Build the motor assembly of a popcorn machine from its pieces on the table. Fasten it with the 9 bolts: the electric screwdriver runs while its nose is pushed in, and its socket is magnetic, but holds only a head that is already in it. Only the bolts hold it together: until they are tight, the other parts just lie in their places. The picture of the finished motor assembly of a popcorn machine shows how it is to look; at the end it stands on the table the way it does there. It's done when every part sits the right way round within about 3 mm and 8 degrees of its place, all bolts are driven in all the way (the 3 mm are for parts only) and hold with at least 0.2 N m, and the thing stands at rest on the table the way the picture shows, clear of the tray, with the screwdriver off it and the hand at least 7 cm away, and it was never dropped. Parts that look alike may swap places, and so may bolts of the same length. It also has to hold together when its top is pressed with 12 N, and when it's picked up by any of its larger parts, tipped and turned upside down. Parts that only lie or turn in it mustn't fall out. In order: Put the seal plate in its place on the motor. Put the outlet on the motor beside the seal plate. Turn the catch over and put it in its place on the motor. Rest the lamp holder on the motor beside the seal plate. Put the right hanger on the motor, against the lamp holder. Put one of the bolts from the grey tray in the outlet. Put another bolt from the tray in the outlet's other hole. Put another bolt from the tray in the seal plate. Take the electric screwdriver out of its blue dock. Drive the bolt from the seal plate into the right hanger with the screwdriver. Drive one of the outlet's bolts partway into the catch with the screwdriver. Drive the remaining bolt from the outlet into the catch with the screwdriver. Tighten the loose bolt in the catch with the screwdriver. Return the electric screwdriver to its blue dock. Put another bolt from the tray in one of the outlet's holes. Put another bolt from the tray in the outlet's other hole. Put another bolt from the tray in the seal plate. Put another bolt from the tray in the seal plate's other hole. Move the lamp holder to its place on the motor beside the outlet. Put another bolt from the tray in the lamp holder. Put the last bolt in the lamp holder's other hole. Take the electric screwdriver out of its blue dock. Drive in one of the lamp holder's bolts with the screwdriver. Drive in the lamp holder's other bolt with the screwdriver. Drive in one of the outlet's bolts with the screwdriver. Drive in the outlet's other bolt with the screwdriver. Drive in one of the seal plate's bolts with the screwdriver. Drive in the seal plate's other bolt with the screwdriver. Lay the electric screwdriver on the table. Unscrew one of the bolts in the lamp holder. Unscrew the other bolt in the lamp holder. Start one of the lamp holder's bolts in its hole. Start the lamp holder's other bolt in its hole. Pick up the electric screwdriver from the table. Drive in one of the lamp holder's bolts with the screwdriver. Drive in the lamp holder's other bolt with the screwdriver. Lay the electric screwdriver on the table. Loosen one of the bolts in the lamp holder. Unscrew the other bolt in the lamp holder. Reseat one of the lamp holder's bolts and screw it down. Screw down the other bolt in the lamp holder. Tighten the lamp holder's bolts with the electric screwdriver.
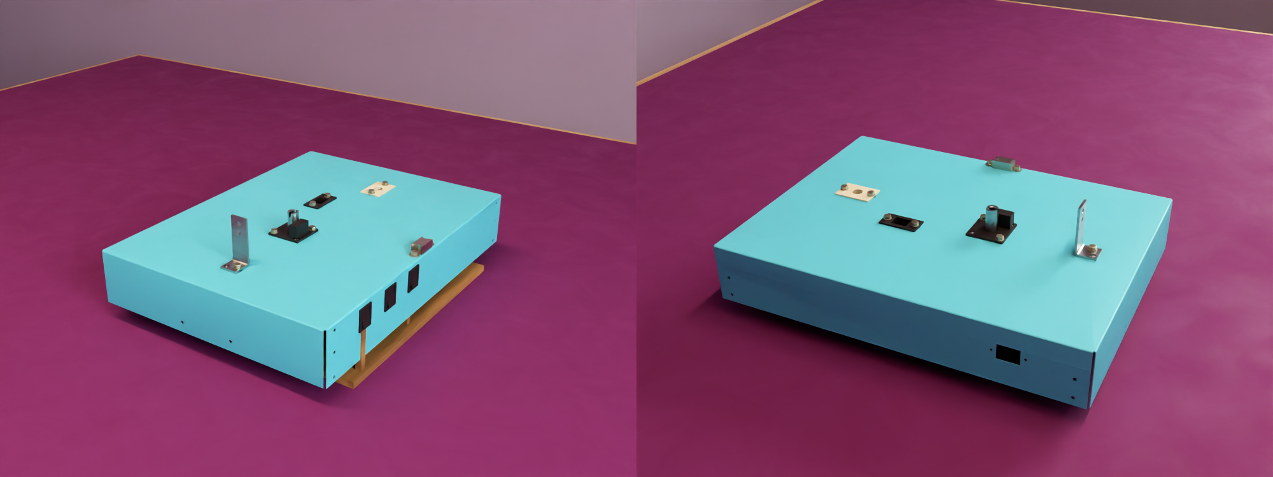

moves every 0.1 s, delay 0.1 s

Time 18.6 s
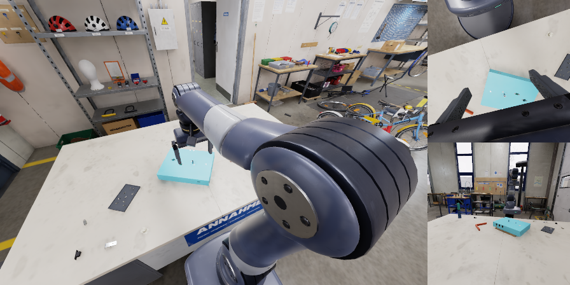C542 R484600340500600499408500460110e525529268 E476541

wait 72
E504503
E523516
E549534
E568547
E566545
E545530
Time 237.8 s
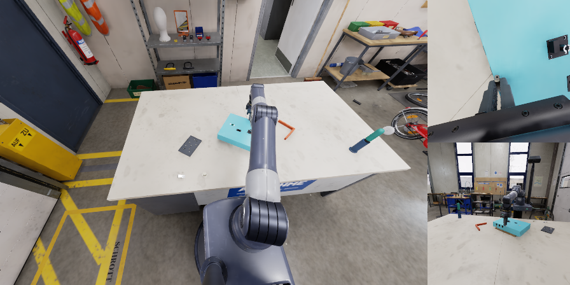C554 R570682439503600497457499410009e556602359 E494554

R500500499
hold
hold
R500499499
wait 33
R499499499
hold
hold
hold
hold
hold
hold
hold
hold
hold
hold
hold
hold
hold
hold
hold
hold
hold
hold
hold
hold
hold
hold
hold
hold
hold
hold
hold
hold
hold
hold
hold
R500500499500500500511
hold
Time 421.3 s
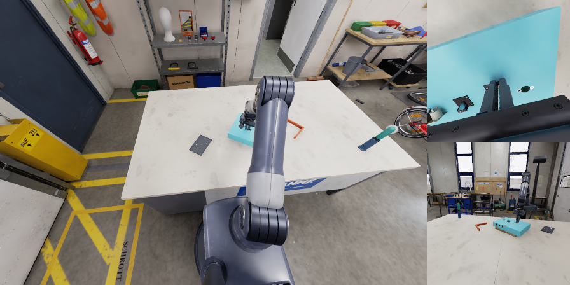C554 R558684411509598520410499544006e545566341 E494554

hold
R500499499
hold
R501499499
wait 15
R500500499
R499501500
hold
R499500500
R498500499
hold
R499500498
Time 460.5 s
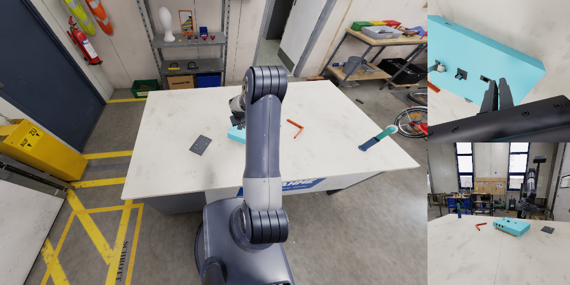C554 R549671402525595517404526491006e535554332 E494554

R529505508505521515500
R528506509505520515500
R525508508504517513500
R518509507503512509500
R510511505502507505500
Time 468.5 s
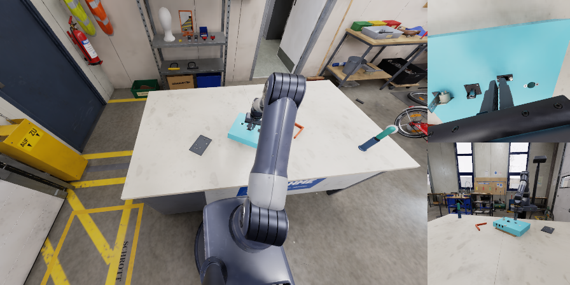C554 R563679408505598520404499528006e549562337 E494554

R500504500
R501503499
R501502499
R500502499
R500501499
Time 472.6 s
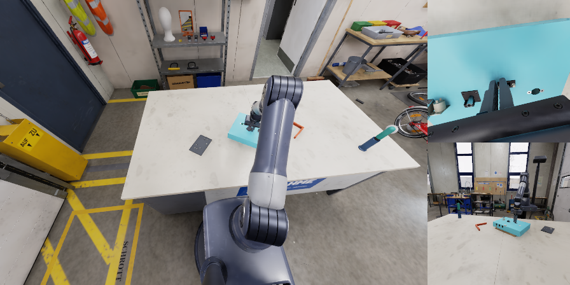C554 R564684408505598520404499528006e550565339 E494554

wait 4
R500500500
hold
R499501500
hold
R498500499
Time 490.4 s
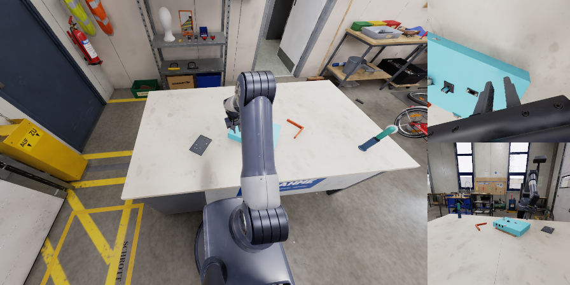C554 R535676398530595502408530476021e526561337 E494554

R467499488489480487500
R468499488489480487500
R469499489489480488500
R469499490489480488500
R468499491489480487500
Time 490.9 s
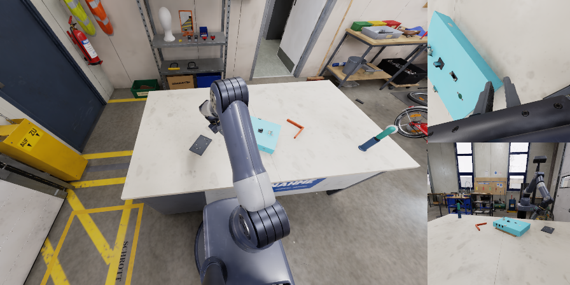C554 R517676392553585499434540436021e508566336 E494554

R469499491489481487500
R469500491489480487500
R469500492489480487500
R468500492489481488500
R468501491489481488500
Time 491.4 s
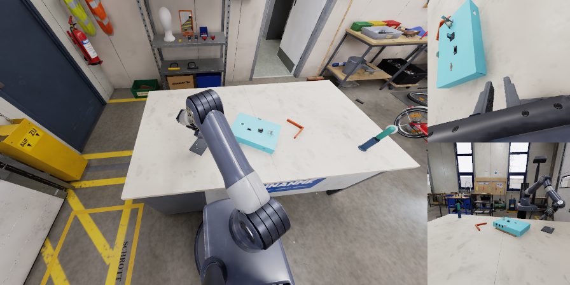C554 R499676388571570506473535410021e491576333 E494554

R467504491489480487500
R467507493489479487500
R465509494489480488500
R463510493489480488500
R464514492490481488500
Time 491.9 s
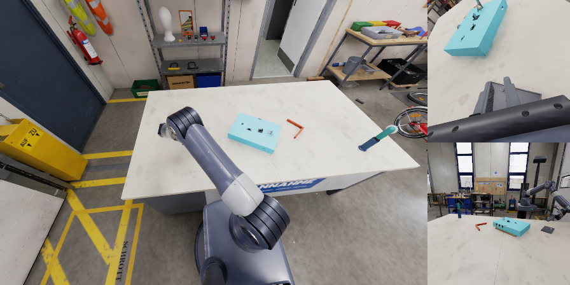C554 R479680384581554522517515403021e475589327 E494554

R468517492492484490500
R475519494493487492500
R482521496495490494500
R493520499497494497500
R503516501
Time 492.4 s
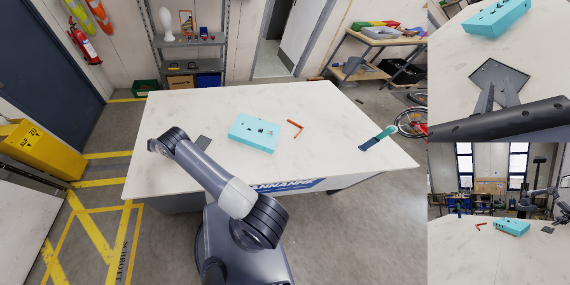C554 R467691382582546534539500408021e466605323 E494554

R506509500
hold
R501499500
hold
hold
hold
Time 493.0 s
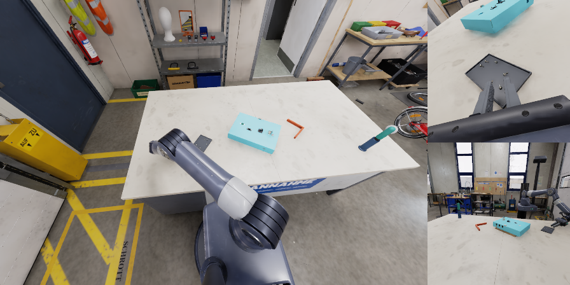C554 R468693382582546535539500408021e466606323 E494554

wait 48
R501500499500499500494
R502502500500498500500
R502503501500496500496
R502503501500495500500
R502502501500495500500
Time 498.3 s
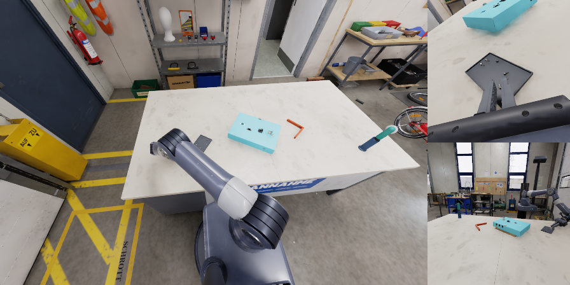C554 R469694383580546538543500410011e466606323 E494554

R503502501500496500500
R503502501500496500500
R503502501500495500500
R502502500500495500500
R502502500501495501500
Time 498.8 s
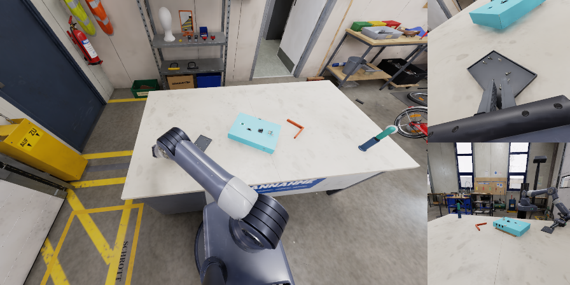C554 R470696384576546546552499414011e466603323 E494554

R502503501500496501500
R502503501500498500500
R502503500
R501502499
R500501499
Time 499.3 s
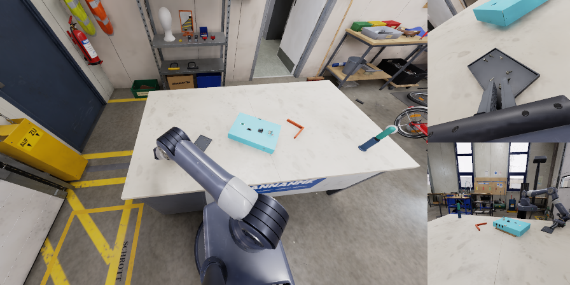C554 R470698384574546548555500416011e466604323 E494554

R501501499
R501501499
R501499499
hold
hold
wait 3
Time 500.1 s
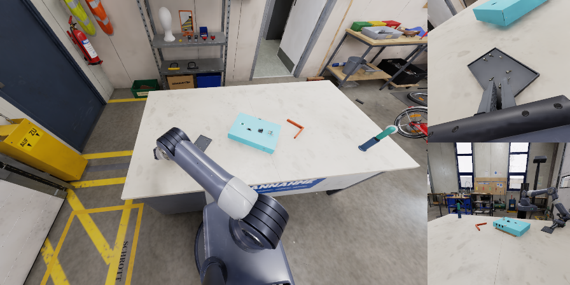C554 R470698384574546548555500416011e466604323 E494554

hold
R501500499
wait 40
R501500500500500500497
R501500500500500500497
R501500499500500500497
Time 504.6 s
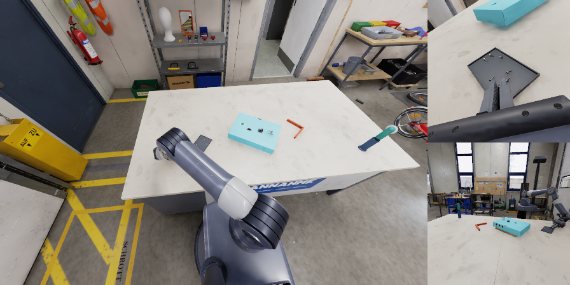C554 R470698384575546549555500416007e466604323 E494554

hold
hold
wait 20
R503493499500501501500
R504483499
R510472501501504504500
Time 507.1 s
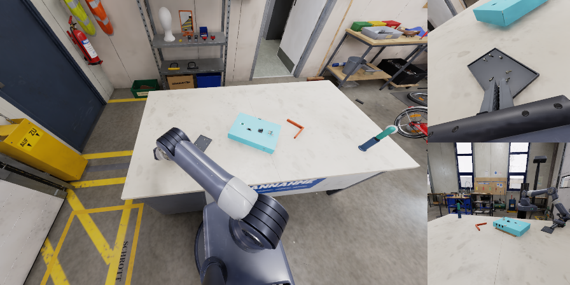C554 R471696384575546548554500416006e467601322 E494554

R517466501503508507500
R527464503505511509500
R535467503505514511500
R541471504506517513500
R541477505507518514500
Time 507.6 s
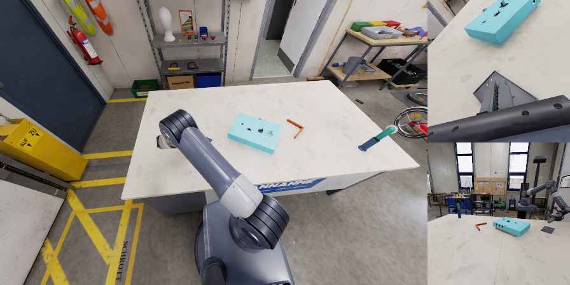C554 R482680385575553539539512409006e475583325 E494554

R542483504508519515500
R544488502508520516500
R545491503508520516500
R543493504507520516500
R542494503507520516500
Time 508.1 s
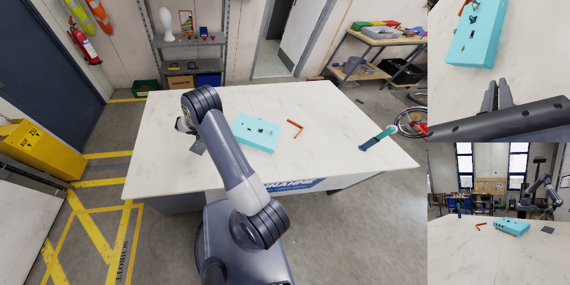C554 R505672387568570522498532405006e494566329 E494554

R541495503508520516500
R540495504508520516500
R540495505508519515500
R539497506508519515500
R540498506508520516500
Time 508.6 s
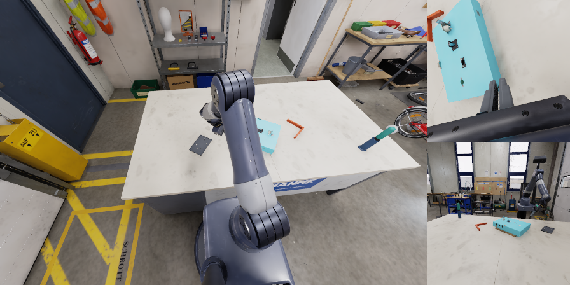C554 R529670390548587511449537422006e519554330 E494554

R541499507507519516500
R544499508508519516500
R543501508508519515504
R543502507508519515500
R544503507508519515500
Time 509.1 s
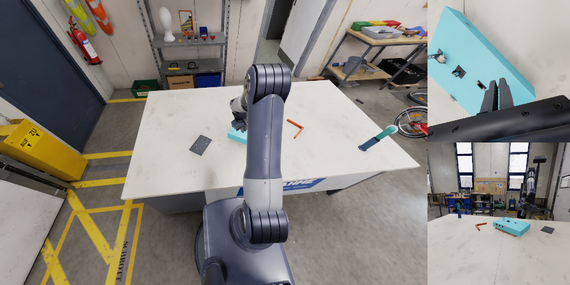C554 R552670395524597510415526453006e539552330 E494554

R545503507508519515500
R543504508507517514500
R537506508506514512500
R531507507505512510500
R527506506504510507500
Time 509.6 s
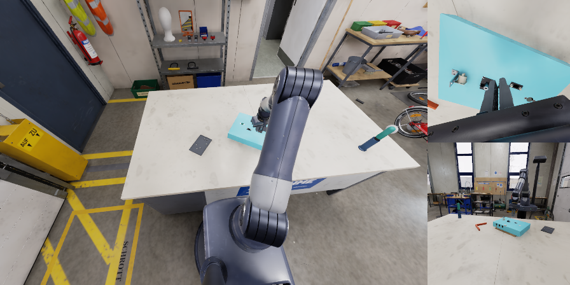C554 R574673399502598519401505485006e556556331 E494554

R517508504503506504500
R508511503502503502500
R502508501
R501502500
hold
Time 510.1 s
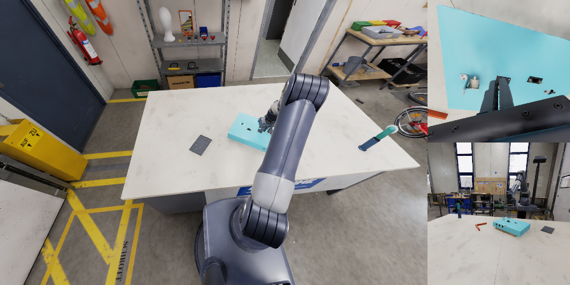C554 R580678401498597523400500493006e560560332 E494554

hold
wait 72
R500500500
R501501501
R501503501
R500504500
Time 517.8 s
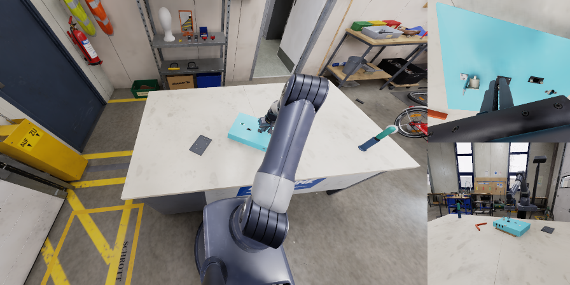C554 R581678402498597523400500493006e561560333 E494554

R499504499
R499504499
R500504500
R501503500
R501502499
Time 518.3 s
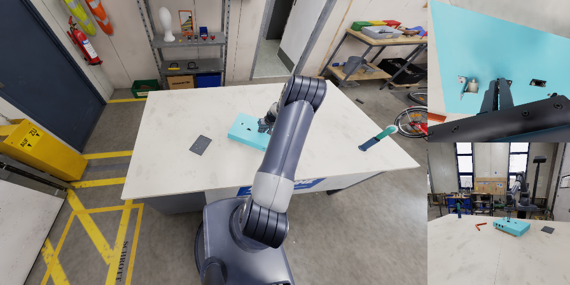C554 R581681402498597523400500493006e561562334 E494554

R500502499
R500502499
hold
hold
hold
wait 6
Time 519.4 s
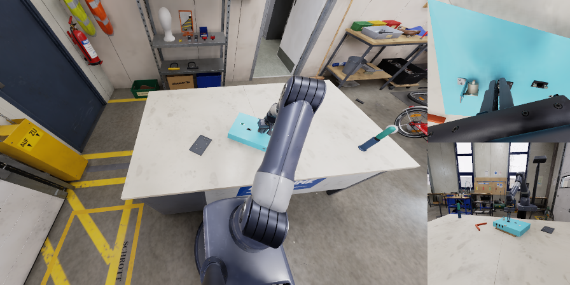C554 R581682402498597523400500493006e561563334 E494554

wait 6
R500500499
R500501498
hold
R500501499
R500501500
R500501500
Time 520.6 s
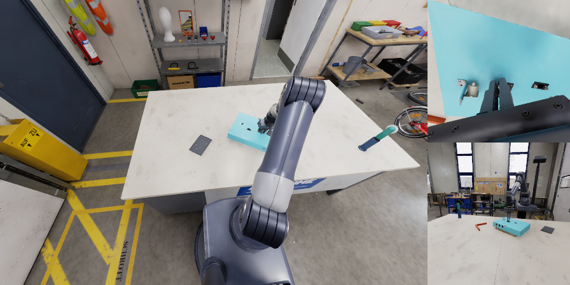C554 R581683402498597523400500493006e561563335 E494554

R499501499
R499501499
hold
R500500499
R500500499
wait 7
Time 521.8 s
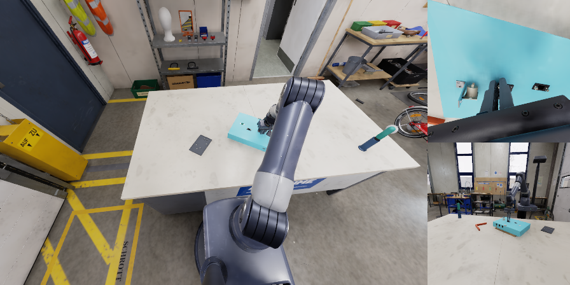C554 R581684402498597523400500493006e562564335 E494554

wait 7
R500500500500500501515
R500500500500500501511
hold
hold
hold
hold
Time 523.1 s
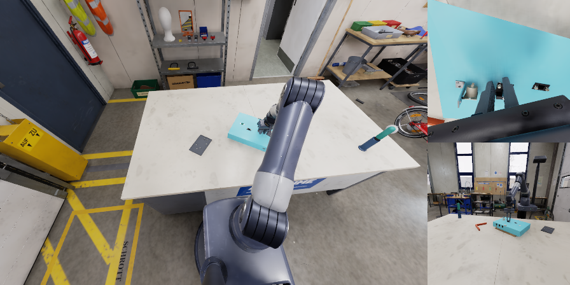C554 R581684402498597522400499493017e562564335 E494554

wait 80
R500499499
R500491498
R500480497500500500503
R501469497
R503462496499500500511
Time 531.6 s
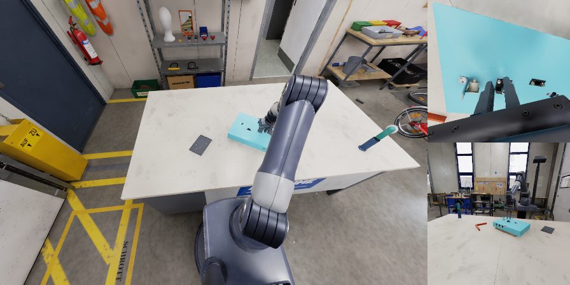C554 R581676401498597522400499493020e561559332 E494554

R507456495
R512453494498500499515
R516452491497499499500
R519453488497499500517
R524457485497500500500
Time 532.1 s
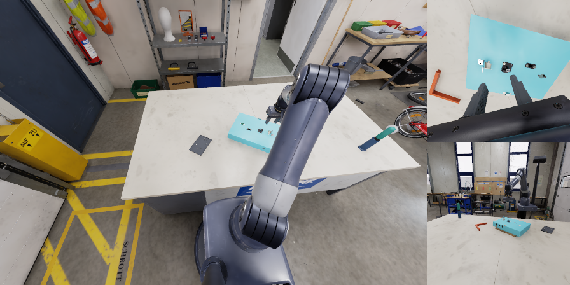C554 R587653398498598519400500492048e560550323 E494554

R528463484496500500510
R533470484495499500500
R537475483495499500500
R540481481496500499500
R542487479496500499500
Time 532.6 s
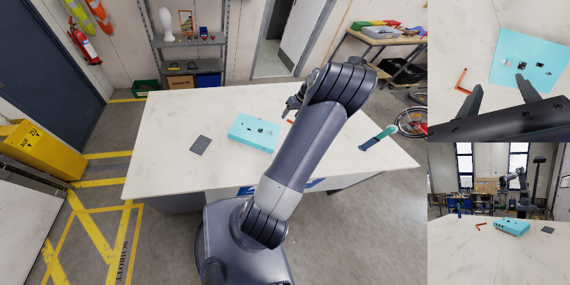C554 R605636389498599512400499492063e564546315 E494554

R544492479495499499500
R545495479495499499500
R543499479496499500500
R539504480497500500500
R534508482497500499500
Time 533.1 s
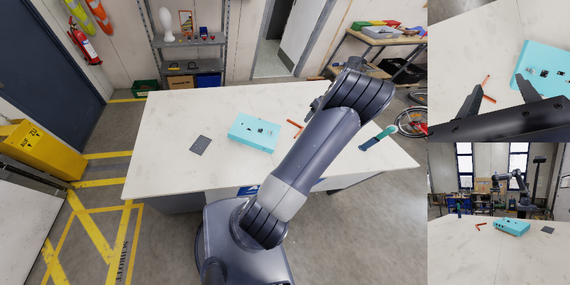C554 R631633377498600503400499490063e578552314 E494554

R528508486
R522507489498500499500
R516506491
R509503495
hold
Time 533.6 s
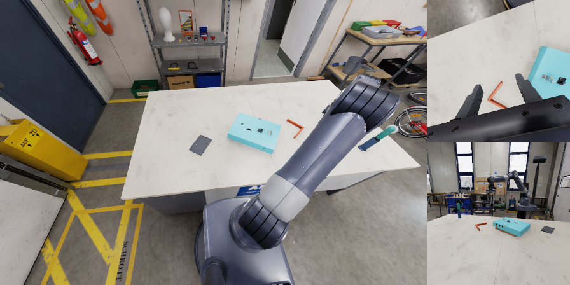C554 R642637372499600500400499490063e583556314 E494554

hold
hold
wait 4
B500497500
B500490500
B500480500
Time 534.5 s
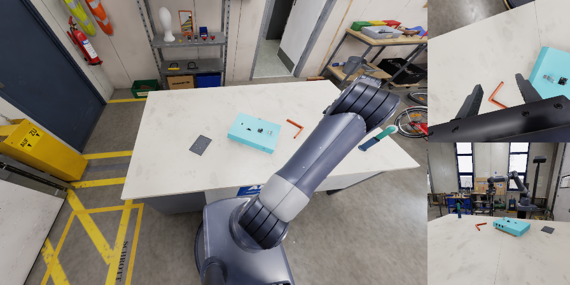C554 R642637372500600500400500490063e584556314 E494554

B500471500
B500463499
B500456499
B500449500
B500443500
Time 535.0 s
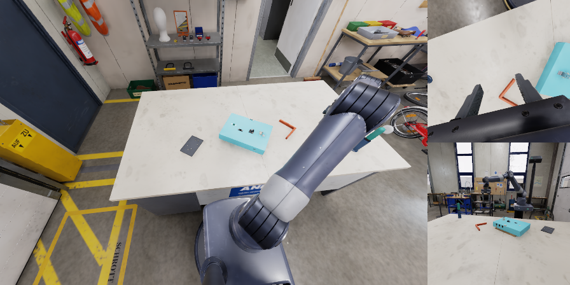C554 R646637372500600500401500489063e592556314 E494554

B500438499
B500436499
B500434499
B500432499
B500431500
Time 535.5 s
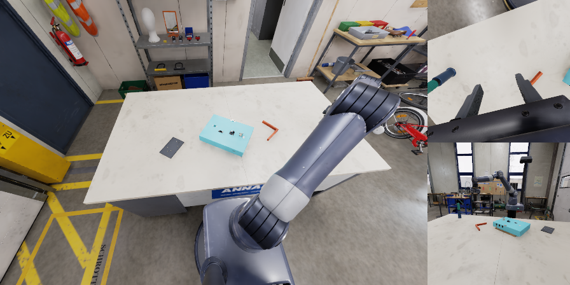C554 R647637372500600500400500491063e589556314 E494554

B500433500
B500438499
B500442499
B500446499
B500453500
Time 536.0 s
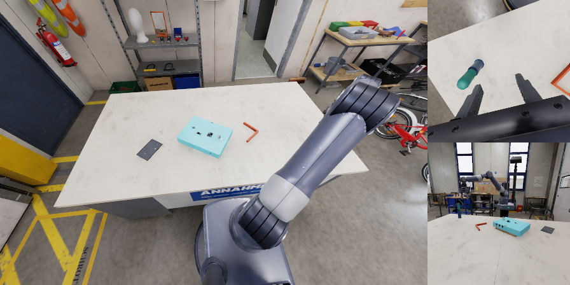C554 R646637371499600500400499490063e591556313 E494554

B500461500
B500469500
B500477499
B500486500
B500494500
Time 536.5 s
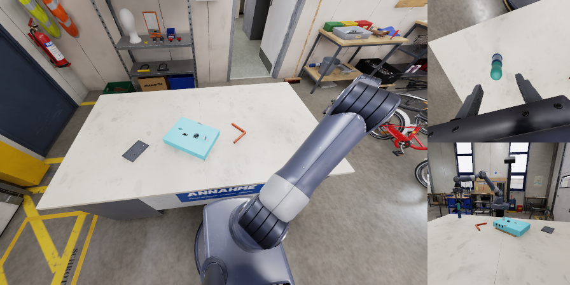C554 R643637371499600500400499490063e585555313 E494554

R498499499
hold
hold
hold
hold
